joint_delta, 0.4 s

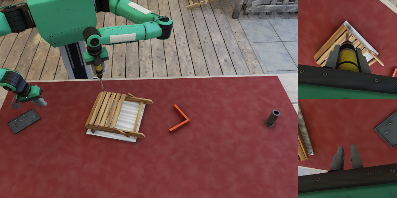R joints 110 66 -124 124 -81 56 72, 461 -257 136, 1 33 -95, -34 -89 -31, 15. L joints 87 29 -78 118 -87 100 -92, 457 61 244, 0 0 -100, 3 100 0, 34. Torso joints 596. Base. Camera 1401 -94 1136, -58 27 -77, 41 91 1

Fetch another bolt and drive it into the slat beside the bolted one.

R487573487528395594806500 L507498512497512511501466 T488 B500500500
